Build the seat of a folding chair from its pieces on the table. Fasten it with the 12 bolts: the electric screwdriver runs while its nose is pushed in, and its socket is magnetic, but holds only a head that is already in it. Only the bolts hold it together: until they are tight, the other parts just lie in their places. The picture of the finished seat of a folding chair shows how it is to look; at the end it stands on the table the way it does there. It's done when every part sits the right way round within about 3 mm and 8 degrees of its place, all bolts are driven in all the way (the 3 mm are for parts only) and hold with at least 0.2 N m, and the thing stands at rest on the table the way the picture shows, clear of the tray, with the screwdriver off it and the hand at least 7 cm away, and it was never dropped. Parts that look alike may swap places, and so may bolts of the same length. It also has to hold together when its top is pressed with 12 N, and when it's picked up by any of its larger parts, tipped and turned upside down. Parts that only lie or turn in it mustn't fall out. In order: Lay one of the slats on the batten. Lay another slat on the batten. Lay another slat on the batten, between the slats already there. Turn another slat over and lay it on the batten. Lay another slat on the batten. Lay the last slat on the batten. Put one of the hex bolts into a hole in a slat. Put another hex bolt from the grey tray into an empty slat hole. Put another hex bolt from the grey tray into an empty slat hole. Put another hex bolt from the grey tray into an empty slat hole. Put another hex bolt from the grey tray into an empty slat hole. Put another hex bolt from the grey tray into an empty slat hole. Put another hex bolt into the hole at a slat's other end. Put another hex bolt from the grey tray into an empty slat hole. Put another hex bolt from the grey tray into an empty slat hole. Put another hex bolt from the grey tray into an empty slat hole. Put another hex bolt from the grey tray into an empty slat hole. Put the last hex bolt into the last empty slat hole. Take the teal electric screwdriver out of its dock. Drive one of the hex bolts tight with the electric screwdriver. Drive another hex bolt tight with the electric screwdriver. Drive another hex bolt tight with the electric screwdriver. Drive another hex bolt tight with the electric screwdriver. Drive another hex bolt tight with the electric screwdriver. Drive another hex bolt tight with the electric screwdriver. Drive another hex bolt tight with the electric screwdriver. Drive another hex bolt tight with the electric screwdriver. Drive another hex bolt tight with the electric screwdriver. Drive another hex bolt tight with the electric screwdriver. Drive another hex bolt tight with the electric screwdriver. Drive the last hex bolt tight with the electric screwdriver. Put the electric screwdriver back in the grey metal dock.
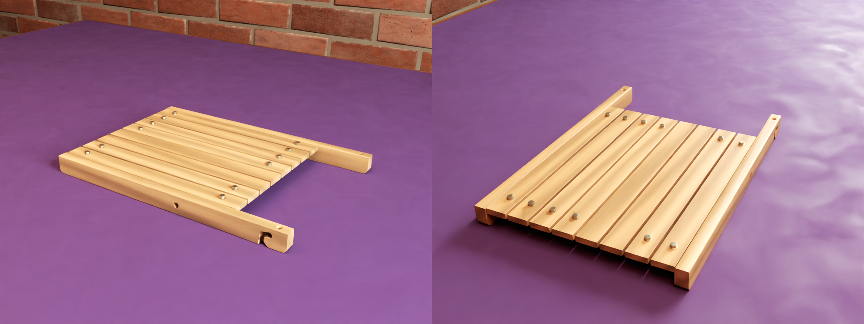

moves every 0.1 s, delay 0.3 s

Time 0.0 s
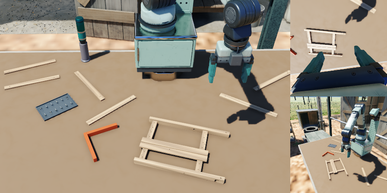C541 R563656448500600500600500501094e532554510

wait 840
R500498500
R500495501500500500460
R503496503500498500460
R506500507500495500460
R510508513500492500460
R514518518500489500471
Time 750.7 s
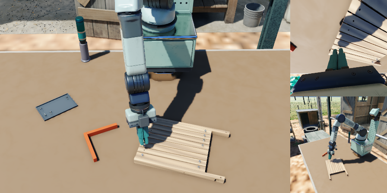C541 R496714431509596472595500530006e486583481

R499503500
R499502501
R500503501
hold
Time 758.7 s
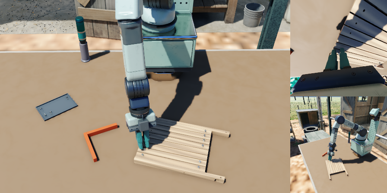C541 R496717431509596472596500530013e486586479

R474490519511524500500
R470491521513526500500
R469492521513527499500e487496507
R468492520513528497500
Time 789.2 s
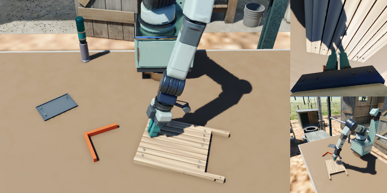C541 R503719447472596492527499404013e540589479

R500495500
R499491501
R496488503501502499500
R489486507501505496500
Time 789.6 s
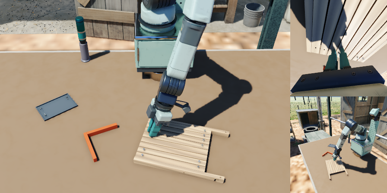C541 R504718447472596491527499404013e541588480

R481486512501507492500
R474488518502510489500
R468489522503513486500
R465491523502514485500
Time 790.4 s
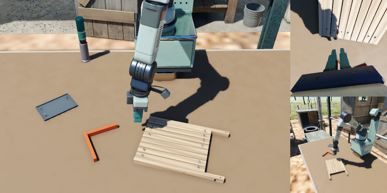C541 R488709457492600499506499400013e507574483

R463498525498514485500
R464498523497514485500
R464498522496514486500e444510545
R464499523496514486500
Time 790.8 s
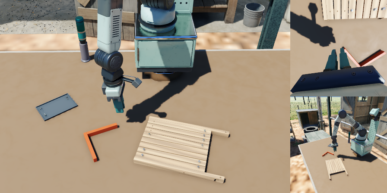C541 R472707467514599497486499401013e475572494

R463499525495513486500
R462498526494513486500
R462498526493514487500
R464499525493514487500
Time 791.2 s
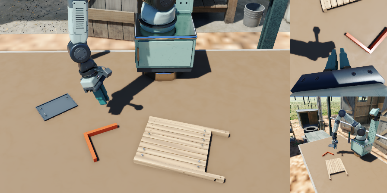C541 R456706477534593487465499406013e450576513

R465499524492514488500
R465502525491514488500
R464505526491514489500
R463507525490514489500
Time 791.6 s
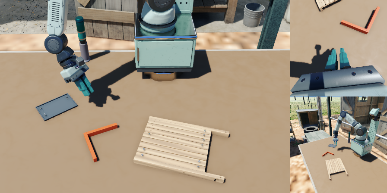C541 R440705488548583470447500415013e435583533

R464508524490513490500
R464512526490513490500
R466514524490512491500
R472514520491510493500e493539531
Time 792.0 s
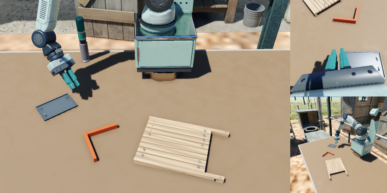C541 R424707499552568449430499428013e426595551

R480513514493508496500
R489511508496505498500
R495507503498502499500
hold
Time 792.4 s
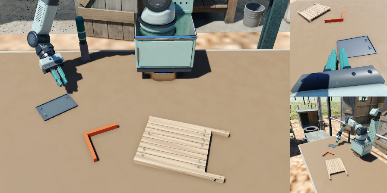C541 R410712509550553431419500442013e421612566

hold
hold
hold
hold
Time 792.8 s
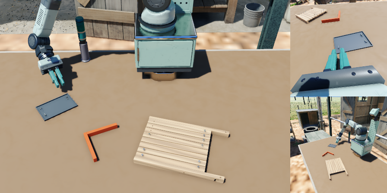C541 R407715512548548427416500445013e421618569

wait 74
R501501499
R502502497
R504503494500501500500
R507504490
R509506488
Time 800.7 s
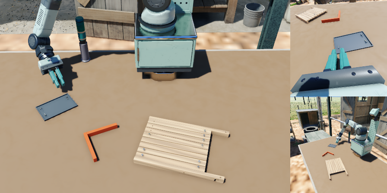C541 R407715511548549427416500445013e421618569

R510507486
R510507486500501500500
R509506488
R508505490
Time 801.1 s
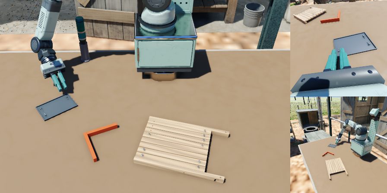C541 R410718507547549426416500446013e420619568

R504505494
R501505498
R500503500
R500501500500500500496
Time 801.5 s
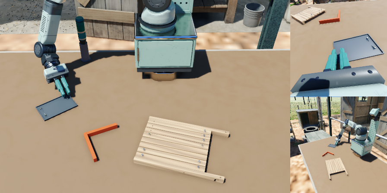C541 R414720502546549426415500447013e420620566

R500501500
hold
hold
R500500500500497500500
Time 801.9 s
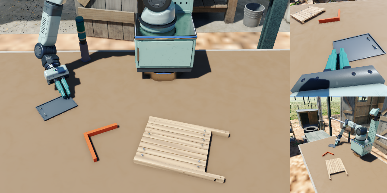C541 R414721502546549426415500447008e420621565

R499500499500488500500
R498500498501482500500
R499502498501488500500
R499503499
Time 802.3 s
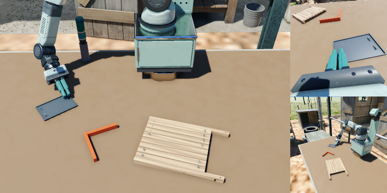C541 R414721502550548428418500443008e420621565

R499503501
R499502500499500500492
R500502500
hold
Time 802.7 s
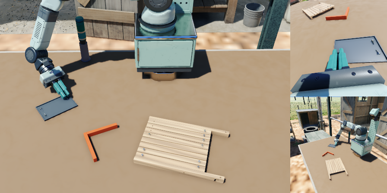C541 R413722501559549436427500432008e419625557

hold
hold
hold
R501502500501500501500
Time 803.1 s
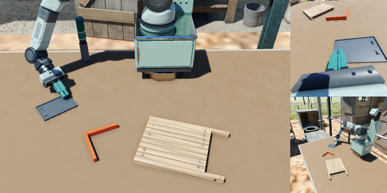C541 R413722501560548436427500432004e419626558

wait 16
R500500500
R501496500
R501491500
R502486499501499501500
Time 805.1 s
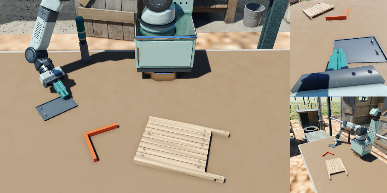C541 R413722501559548436427500432004e419625557

R508483496502496502500
R516480492504493505500
R524478486507489507500
R529479483509486509500
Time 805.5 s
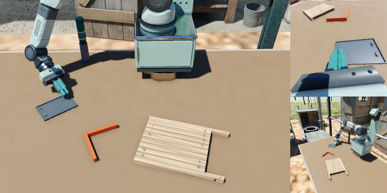C541 R414719501559550437427500432004e419621557

R532481482509484511500
R534483481508483513500
R537487479508483514500
R538492479507483515500e527466462
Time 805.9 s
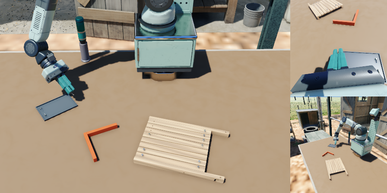C541 R423710495562561451438500421004e423605548

R538495480506482515500
R539496480506482515500
R538498480505483516500
R538499479503482516500
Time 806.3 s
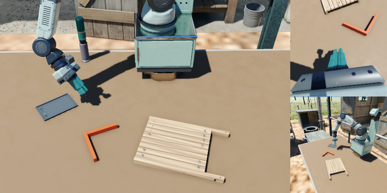C541 R439704487557578474460499408004e433587531

R539500479502482516500
R540500479501483516500
R540501479500483517500
R538501480499483516500
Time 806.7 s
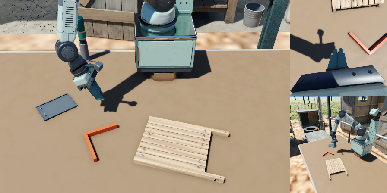C541 R456703478540591494487499401004e449577513

R538502480498482516500
R539503480497482517500
R539503481495482517500
R540503480494482516500
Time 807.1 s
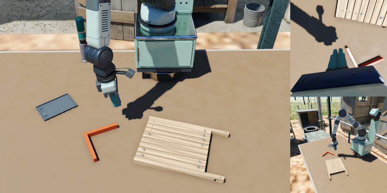C541 R473704469518598502513499401004e472570498

R541505479493482515500
R538506480493483514500
R530507485494486512500
R522508490495490508500
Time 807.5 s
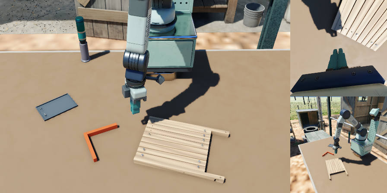C541 R490705460493600496540499408004e504569487

R512507494497494504500
R505505498498497502500
R502503500
hold
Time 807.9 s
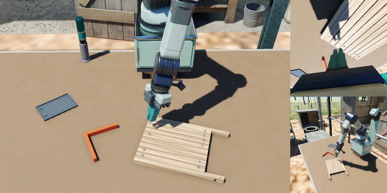C541 R504708454478596484558500419004e533575486

hold
hold
hold
hold
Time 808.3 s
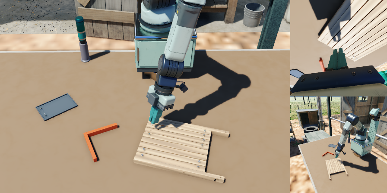C541 R505709453477596482560499420004e536577486

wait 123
R500501500
R500504499
R499508499
R499513499
R499514500
R499512500
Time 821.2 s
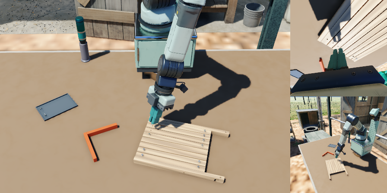C541 R505710453477596482560499420004e536577485

R500509500
R500505500
R499503500
R500502500
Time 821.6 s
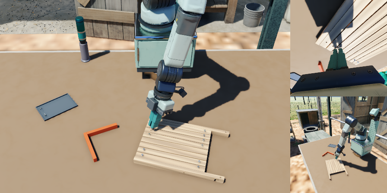C541 R504716453477596482560499420004e536582482

R500502500
R500502500
R501503500
R501503501
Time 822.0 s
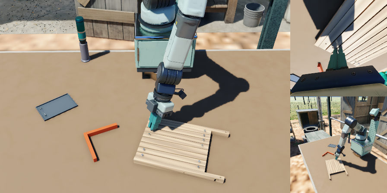C541 R504717453477596482560499420004e536583481

hold
R500503502
R499503502
R499503500
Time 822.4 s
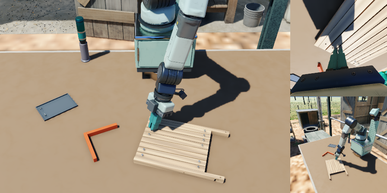C541 R505717453476595481560499420004e537584481

hold
R499504500
R500504500
hold
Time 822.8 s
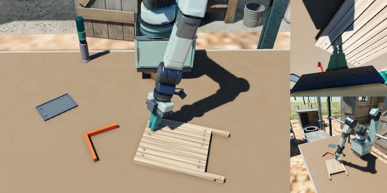C541 R504717453477595481560499420004e536584481

hold
hold
hold
hold
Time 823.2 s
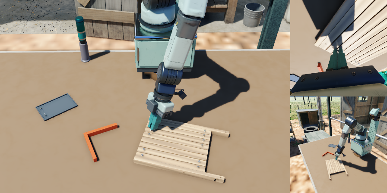C541 R504717453476595481560499420004e537584481

hold
hold
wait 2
R499503500
hold
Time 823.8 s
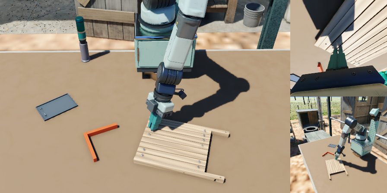C541 R504717453476595481560499420004e537584481

R499503499
R500502499
R501502500
hold
R502502502
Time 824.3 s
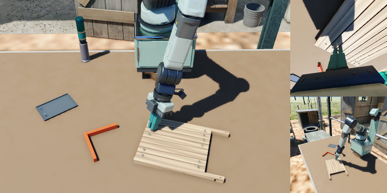C541 R504717453477595482560499420004e536584481

R501502502
R500502502
R499502502
R498503502
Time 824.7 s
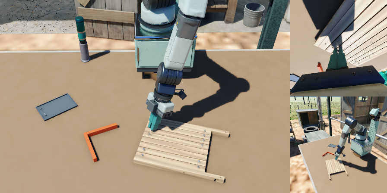C541 R504717453476595481560499420004e537584481

hold
hold
hold
R499503500501501500500
